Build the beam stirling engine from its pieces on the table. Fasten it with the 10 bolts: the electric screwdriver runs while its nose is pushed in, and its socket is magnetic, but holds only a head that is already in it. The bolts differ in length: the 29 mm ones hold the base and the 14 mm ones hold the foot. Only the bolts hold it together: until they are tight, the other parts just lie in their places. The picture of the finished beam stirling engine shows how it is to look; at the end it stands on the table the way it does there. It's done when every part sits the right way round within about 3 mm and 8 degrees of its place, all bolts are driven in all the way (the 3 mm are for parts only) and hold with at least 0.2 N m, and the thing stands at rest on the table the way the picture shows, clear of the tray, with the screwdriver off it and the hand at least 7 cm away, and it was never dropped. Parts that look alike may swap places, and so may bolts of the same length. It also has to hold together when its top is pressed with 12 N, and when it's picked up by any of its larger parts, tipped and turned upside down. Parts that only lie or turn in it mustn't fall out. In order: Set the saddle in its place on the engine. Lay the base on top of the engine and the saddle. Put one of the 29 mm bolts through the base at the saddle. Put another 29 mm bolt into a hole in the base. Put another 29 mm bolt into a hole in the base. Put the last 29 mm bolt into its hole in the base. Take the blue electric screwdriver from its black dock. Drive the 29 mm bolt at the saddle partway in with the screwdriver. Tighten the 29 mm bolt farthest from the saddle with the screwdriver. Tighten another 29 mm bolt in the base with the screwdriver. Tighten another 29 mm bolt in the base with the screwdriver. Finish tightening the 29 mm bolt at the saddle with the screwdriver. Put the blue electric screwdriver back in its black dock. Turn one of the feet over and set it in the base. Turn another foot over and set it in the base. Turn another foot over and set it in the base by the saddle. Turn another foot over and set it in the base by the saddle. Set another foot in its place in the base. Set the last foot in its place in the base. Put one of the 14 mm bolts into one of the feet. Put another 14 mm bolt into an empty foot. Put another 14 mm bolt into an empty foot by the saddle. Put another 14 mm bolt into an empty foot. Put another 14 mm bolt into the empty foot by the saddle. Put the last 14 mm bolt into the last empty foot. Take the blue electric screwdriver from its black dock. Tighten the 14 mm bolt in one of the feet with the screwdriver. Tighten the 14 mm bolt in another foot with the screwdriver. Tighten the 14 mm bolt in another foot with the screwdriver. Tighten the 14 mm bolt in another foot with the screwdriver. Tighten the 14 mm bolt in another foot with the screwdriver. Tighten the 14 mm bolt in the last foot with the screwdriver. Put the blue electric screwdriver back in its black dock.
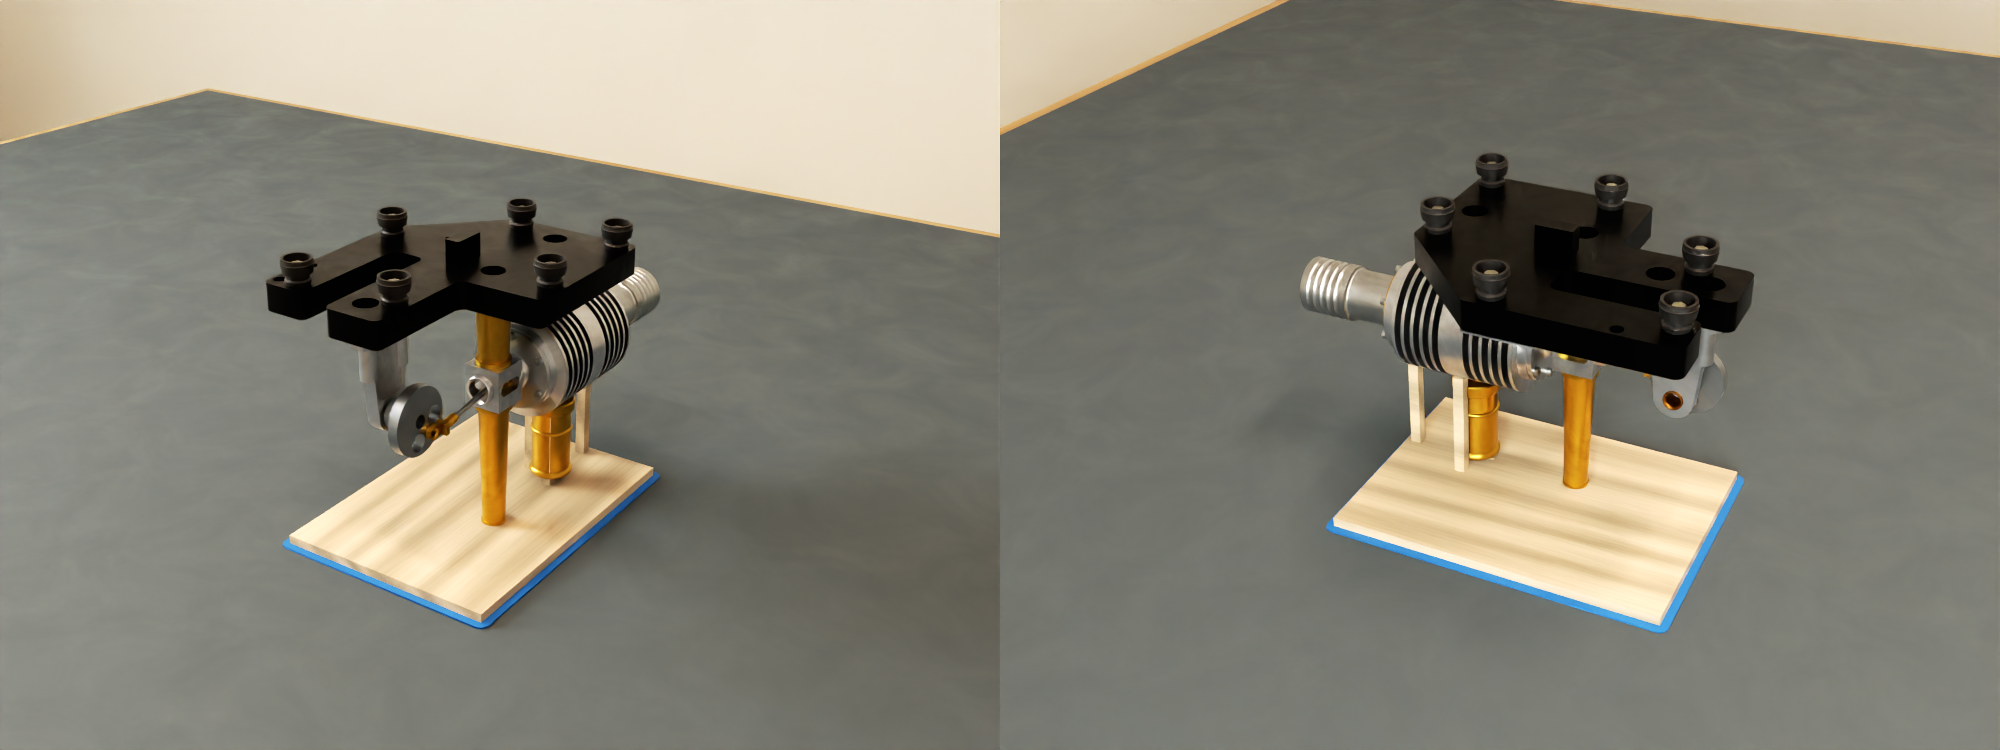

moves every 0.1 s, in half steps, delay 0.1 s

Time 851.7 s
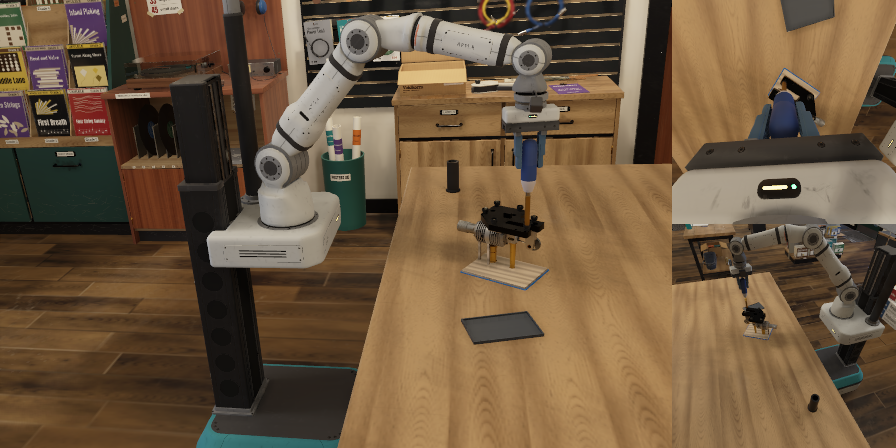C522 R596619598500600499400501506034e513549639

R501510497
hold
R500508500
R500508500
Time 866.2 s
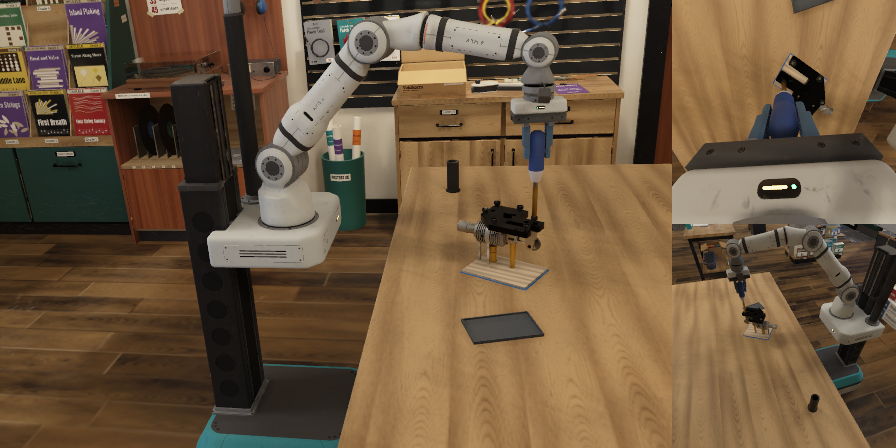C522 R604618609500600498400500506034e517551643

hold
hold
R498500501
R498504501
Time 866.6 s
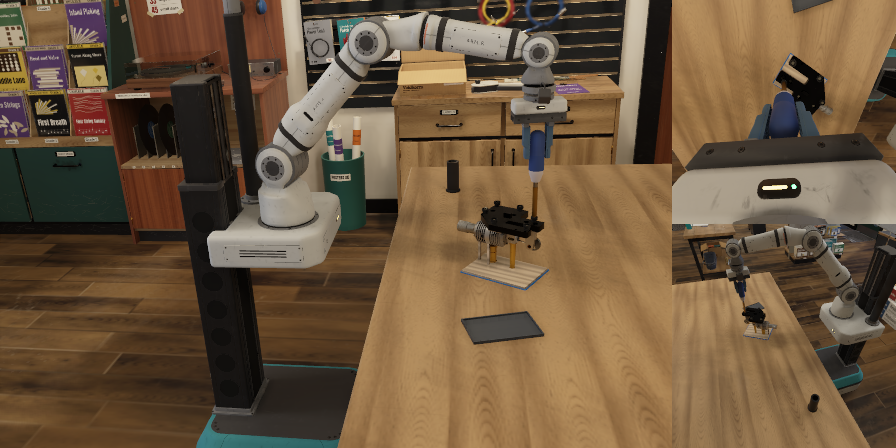C522 R604618609500600499400500506034e517551643

R500508500
R500512500
hold
hold
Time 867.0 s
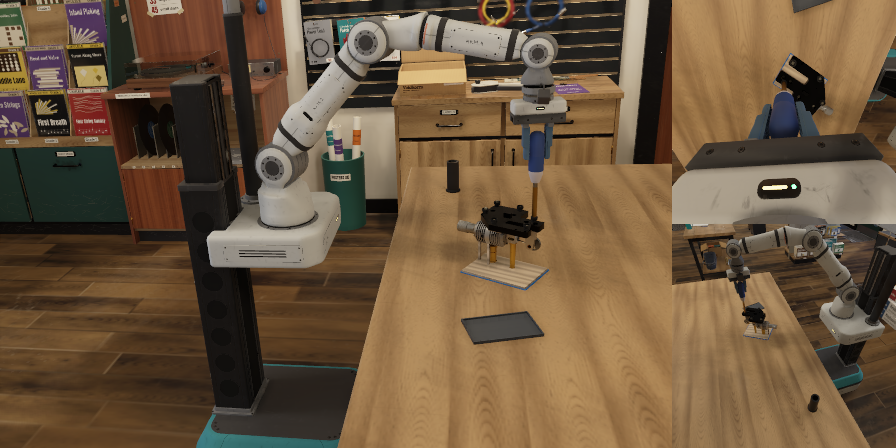C522 R603618609500600498400501506034e517551643

hold
hold
R499508498
hold
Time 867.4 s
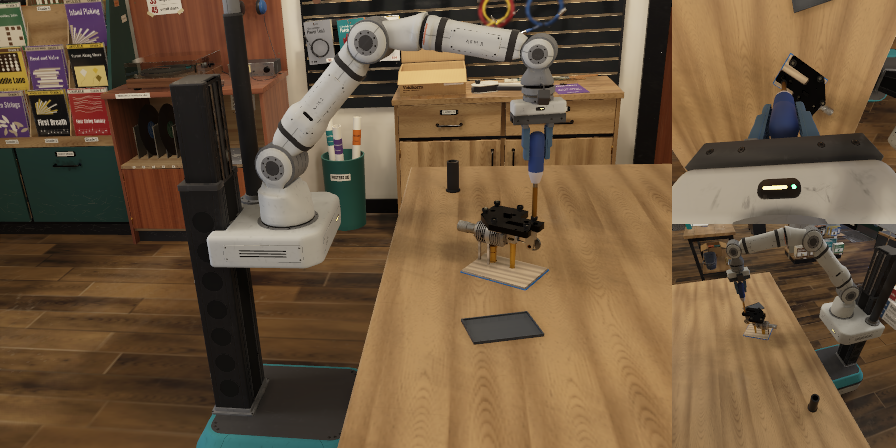C522 R603618609501600498400501506034e517551643

R500510500
hold
R500508500
hold
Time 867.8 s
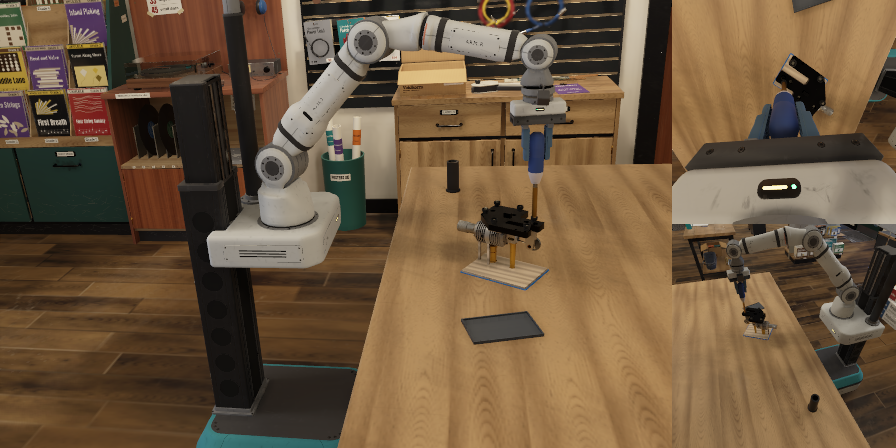C522 R603619609501600498400501506034e517551643

R499508498
hold
R500510500
hold
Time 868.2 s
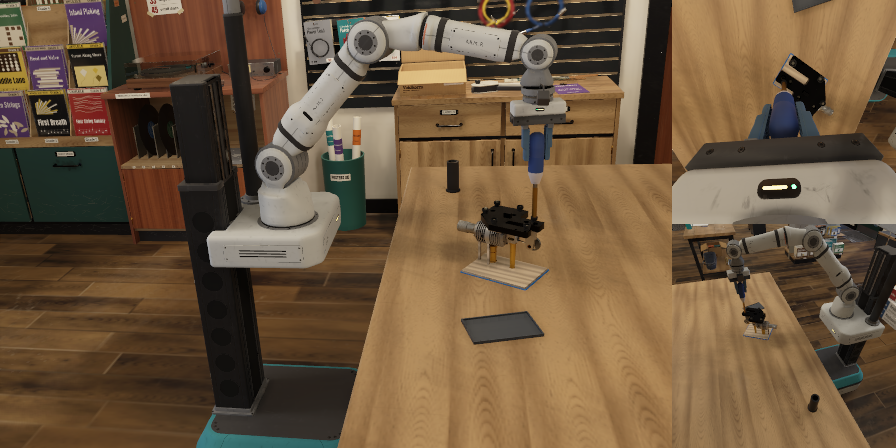C522 R603619609501600498400501506034e517551643

hold
hold
hold
hold
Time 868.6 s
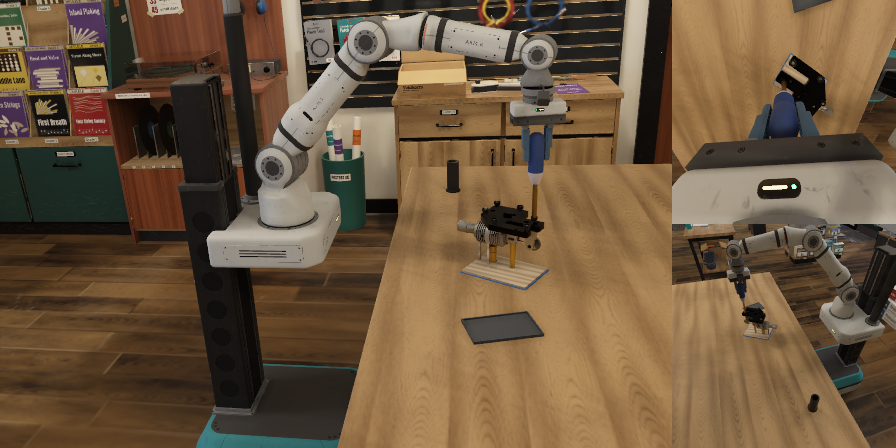C522 R603619609501600498400501506034e517551643

hold
hold
R499510498
hold
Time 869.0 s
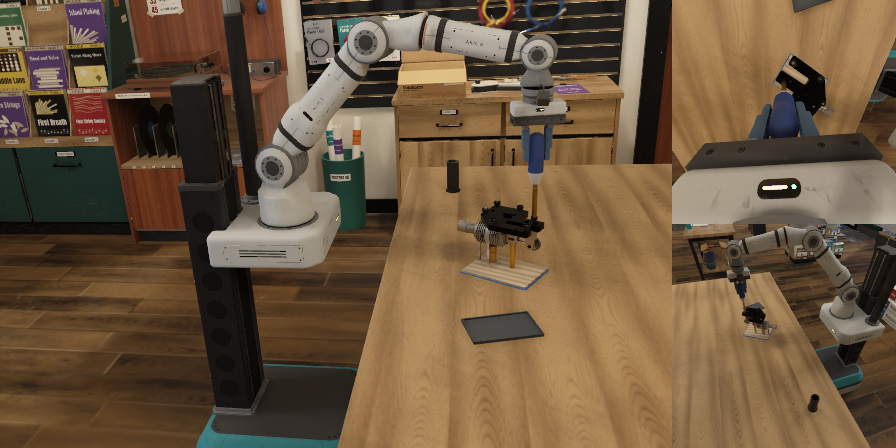C522 R603619609501600498400501506034e517551643

hold
R502508499
hold
hold
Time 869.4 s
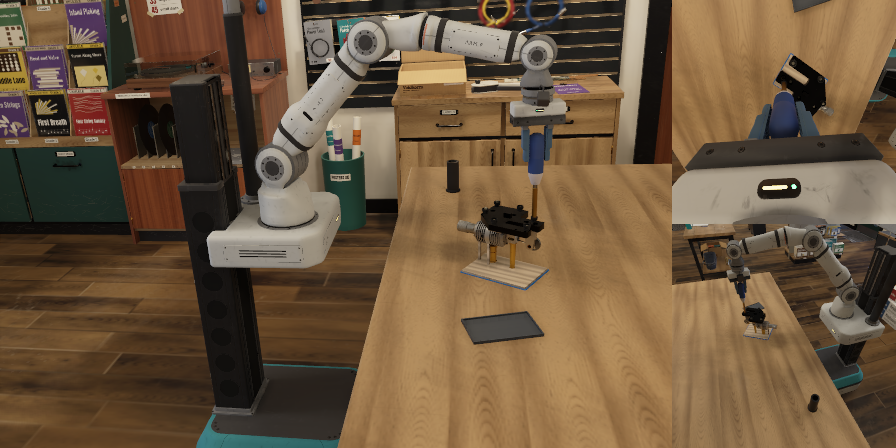C522 R603619609501600498400501506034e517551643

hold
hold
hold
hold
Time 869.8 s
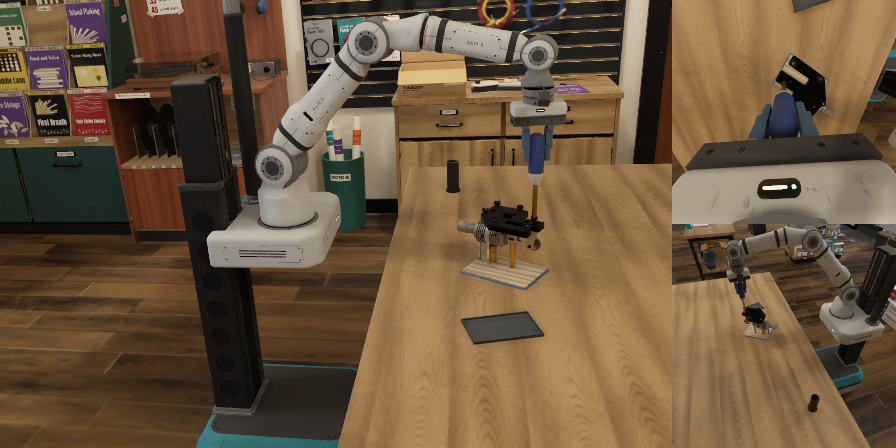C522 R603619609501600498400501506034e517551643

hold
hold
hold
R500508500
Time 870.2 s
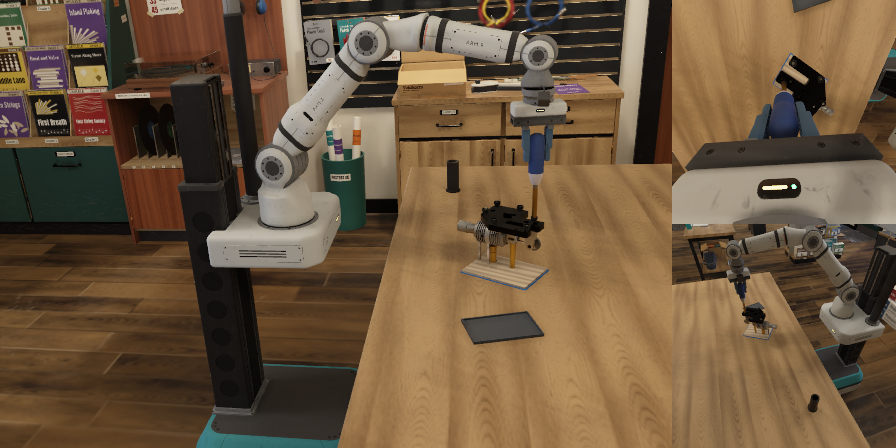C522 R603619609500600498400501506034e517551643

R500510500
hold
hold
hold
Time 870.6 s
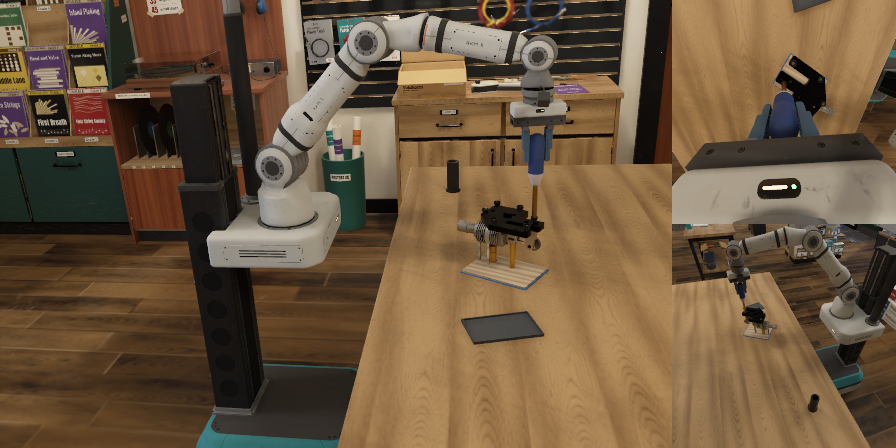C522 R603620609501600498400501506034e517551643

hold
hold
hold
hold
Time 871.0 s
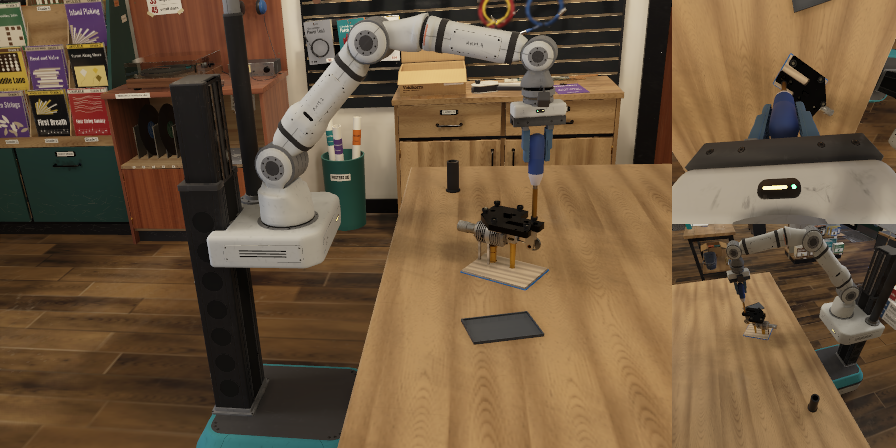C522 R603620609501600498400501506034e517551643

R499510498
hold
hold
hold
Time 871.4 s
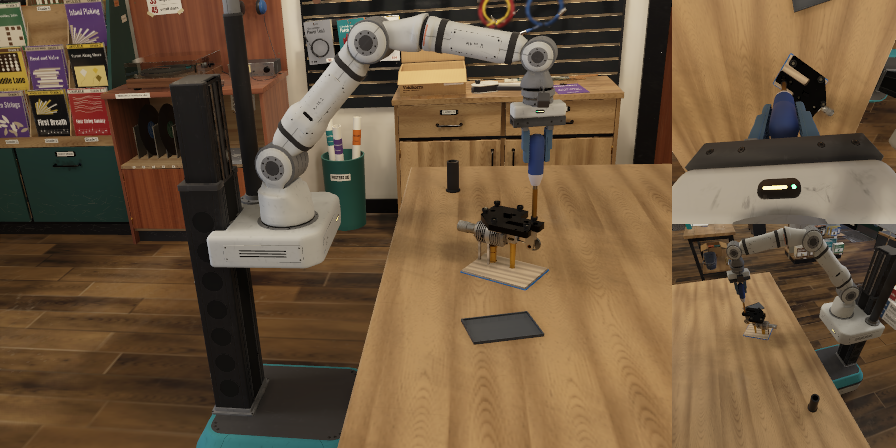C522 R603620609501600498400501506034e517551643

R500508500
hold
hold
R500510500
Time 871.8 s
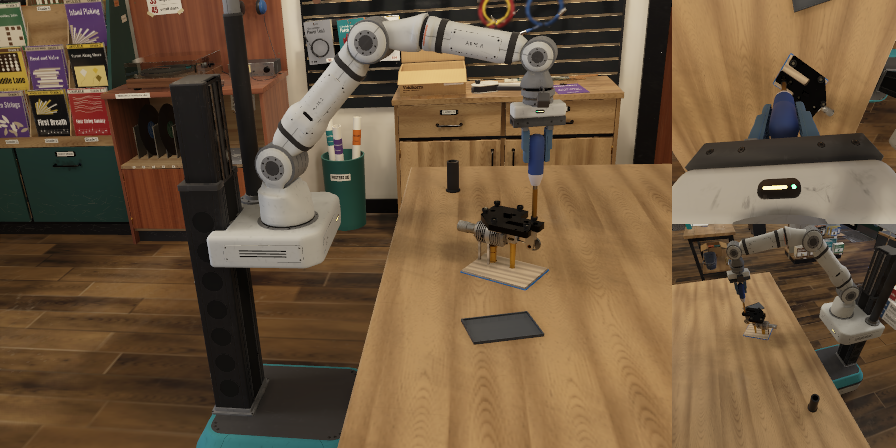C522 R603620609501600498400501506034e517551643

hold
hold
hold
hold
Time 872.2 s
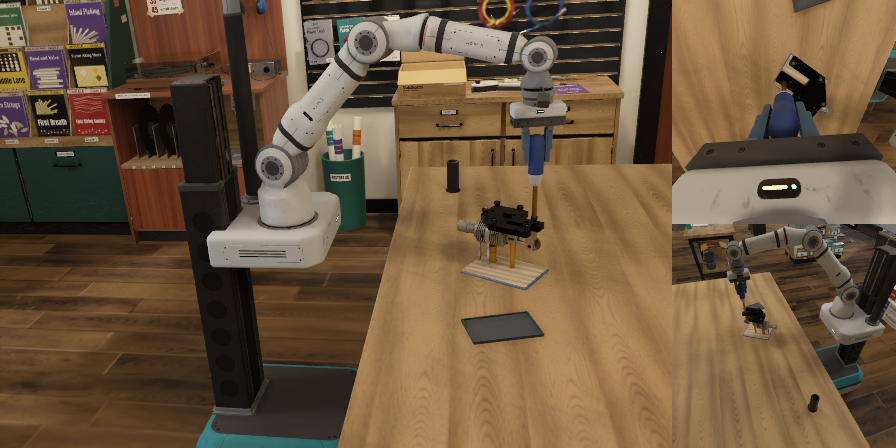C522 R603620609501600498400501506034e517551643

hold
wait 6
R500504500
R500494500
R500488500
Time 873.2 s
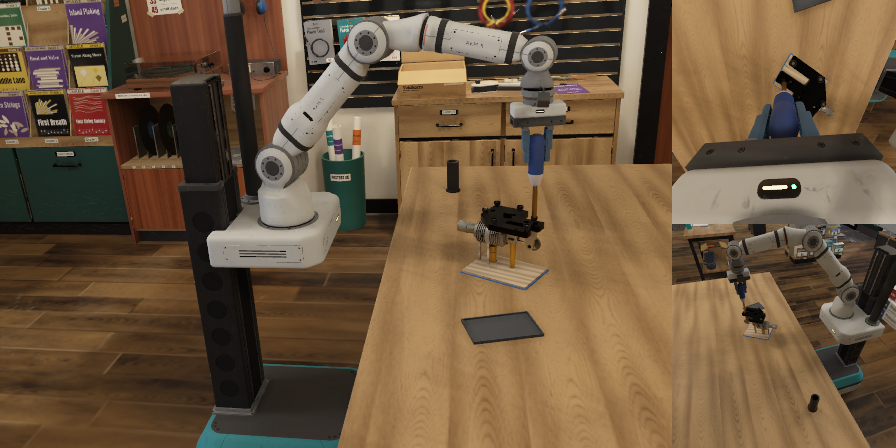C522 R603620609501600498400501506034e517551643

R500484500
R496474502
R491466505500502500500
R477466517500508500500
